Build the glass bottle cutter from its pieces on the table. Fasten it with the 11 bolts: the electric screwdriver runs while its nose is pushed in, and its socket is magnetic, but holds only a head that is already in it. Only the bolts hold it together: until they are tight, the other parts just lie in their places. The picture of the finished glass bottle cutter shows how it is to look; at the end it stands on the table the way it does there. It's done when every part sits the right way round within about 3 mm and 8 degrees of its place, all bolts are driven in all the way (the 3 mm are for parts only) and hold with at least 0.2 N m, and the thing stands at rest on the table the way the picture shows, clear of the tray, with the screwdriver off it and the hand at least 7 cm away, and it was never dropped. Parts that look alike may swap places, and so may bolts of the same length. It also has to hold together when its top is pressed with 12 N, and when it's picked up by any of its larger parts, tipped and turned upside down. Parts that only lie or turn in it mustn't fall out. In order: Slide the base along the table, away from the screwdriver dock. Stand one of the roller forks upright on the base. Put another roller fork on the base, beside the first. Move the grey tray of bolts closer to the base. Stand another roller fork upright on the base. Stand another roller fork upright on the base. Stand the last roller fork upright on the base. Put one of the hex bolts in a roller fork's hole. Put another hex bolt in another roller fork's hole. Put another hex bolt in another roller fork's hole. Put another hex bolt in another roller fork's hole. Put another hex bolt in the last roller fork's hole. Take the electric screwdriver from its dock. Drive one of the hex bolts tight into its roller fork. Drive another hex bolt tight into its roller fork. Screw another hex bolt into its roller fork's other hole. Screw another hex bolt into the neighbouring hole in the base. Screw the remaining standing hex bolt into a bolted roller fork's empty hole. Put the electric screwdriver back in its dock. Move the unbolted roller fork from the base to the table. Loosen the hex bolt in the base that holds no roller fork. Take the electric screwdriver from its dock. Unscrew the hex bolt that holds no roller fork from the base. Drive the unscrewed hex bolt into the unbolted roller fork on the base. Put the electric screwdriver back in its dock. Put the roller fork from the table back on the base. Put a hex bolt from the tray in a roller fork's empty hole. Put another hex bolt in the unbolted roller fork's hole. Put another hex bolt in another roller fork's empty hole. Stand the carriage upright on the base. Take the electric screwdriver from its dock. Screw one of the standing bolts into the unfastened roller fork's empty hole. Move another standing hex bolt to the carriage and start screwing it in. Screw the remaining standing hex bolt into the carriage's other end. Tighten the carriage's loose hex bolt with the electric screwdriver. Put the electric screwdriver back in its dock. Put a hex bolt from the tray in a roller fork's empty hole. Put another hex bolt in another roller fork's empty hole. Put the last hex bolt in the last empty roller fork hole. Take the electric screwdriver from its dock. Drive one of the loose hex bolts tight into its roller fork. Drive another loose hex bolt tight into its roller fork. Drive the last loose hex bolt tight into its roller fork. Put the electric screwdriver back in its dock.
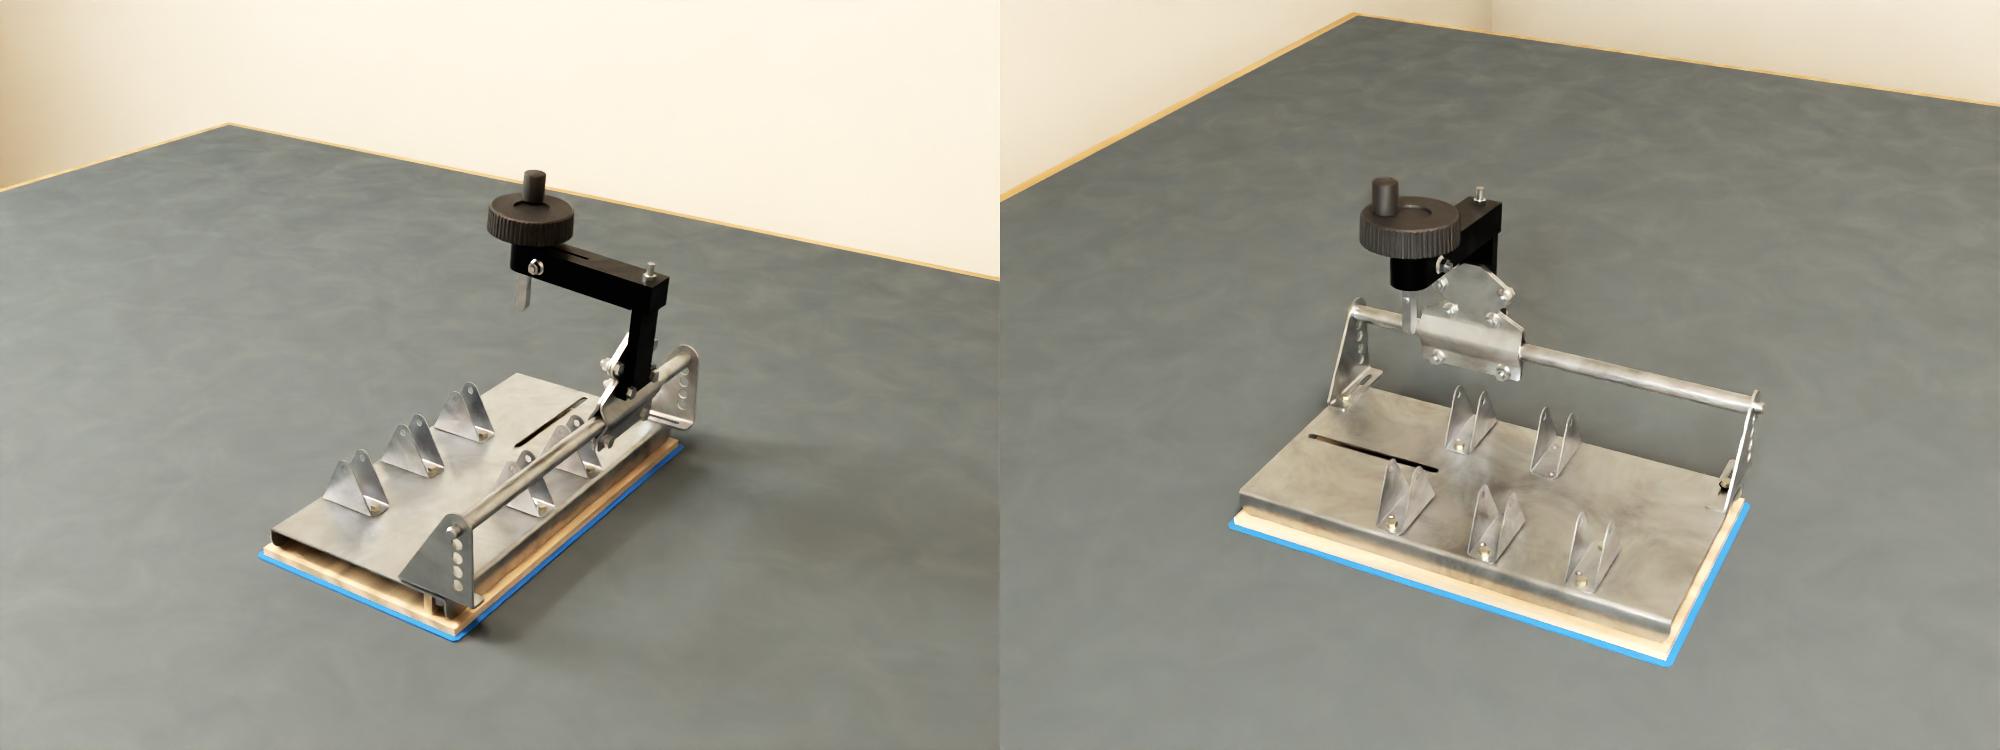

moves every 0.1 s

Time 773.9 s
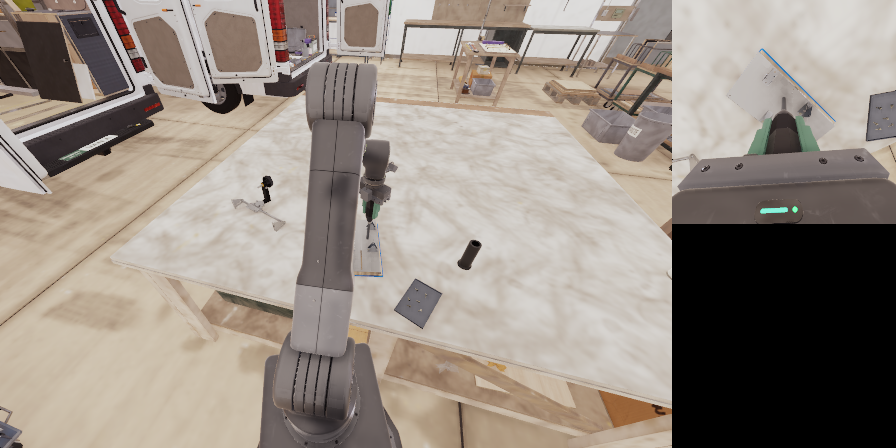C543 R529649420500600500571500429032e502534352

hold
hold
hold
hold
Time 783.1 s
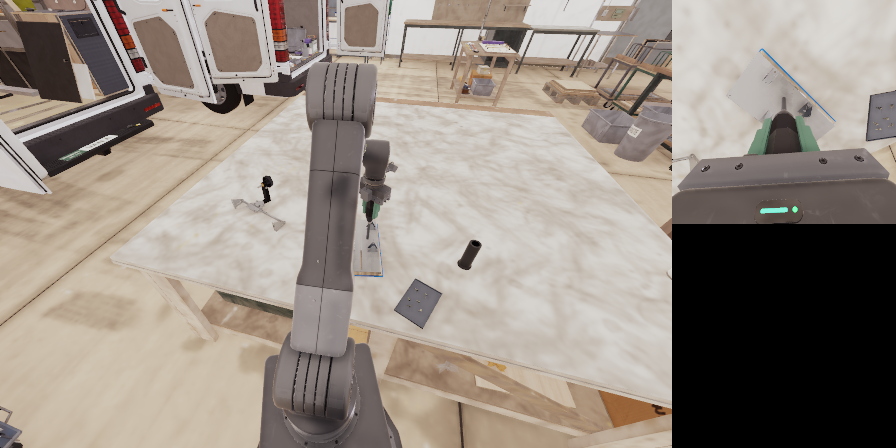C543 R529649420500600500571500429032e502534352

hold
hold
hold
hold
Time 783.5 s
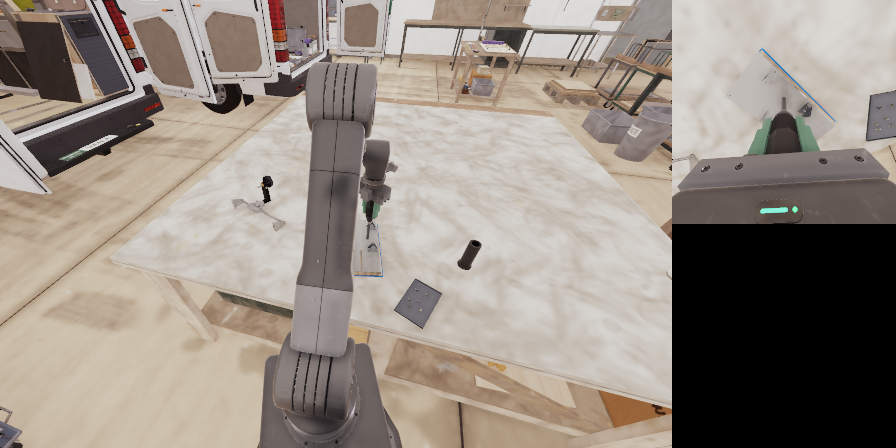C543 R529649420500600500571500429032e502534352

hold
hold
hold
R499500498499501500500
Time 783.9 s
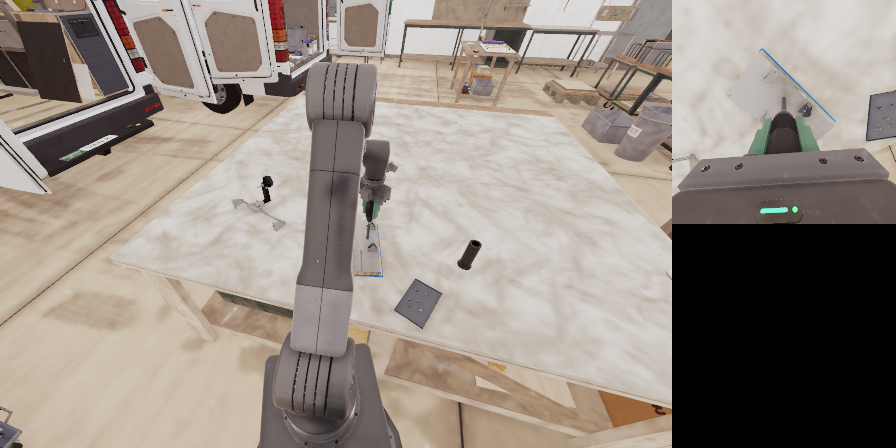C543 R529649420500600500571500429032e502534352

R499500498499507500500
R499500499499514500500
R499500499499518500500
R499500499499518500500
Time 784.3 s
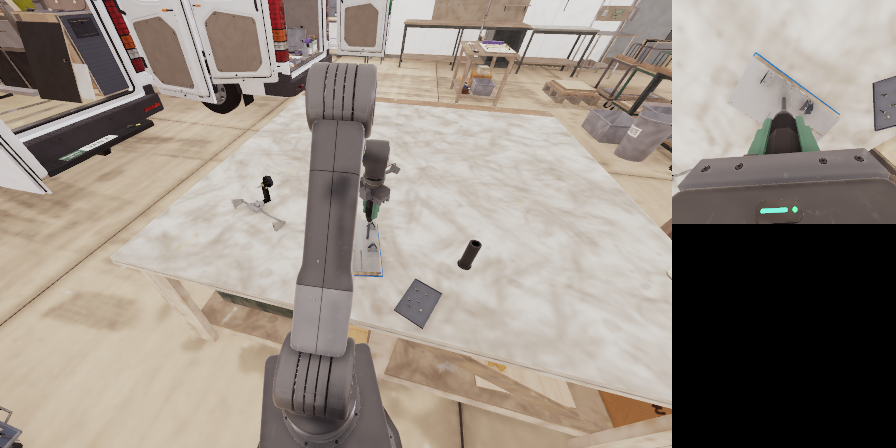C543 R529649420500600500558500418032e502534352

R499499499499512500500
hold
hold
hold
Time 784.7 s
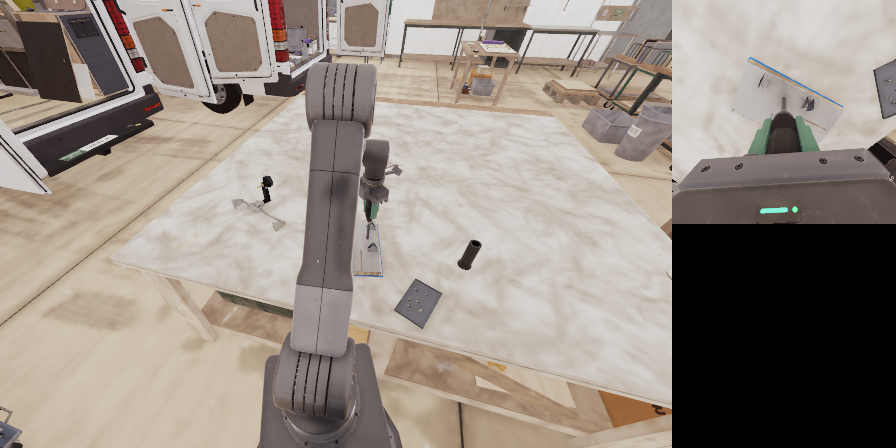C543 R529649420500600500549500413032e501534352

hold
hold
hold
hold
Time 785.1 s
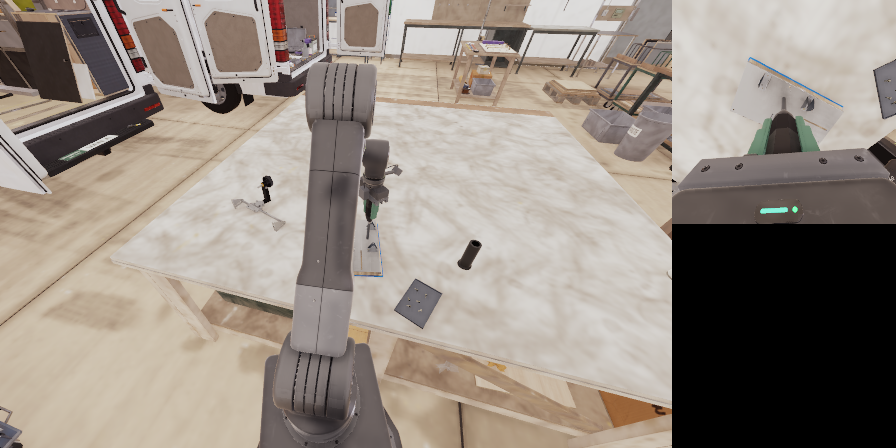C543 R529649420500600500549500413032e501534352

hold
hold
hold
hold
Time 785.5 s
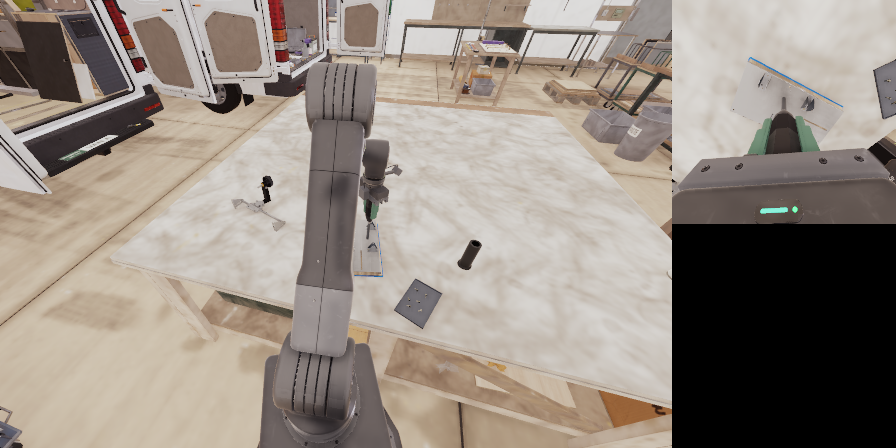C543 R529649420500600500549500413032e501534352

hold
hold
hold
hold
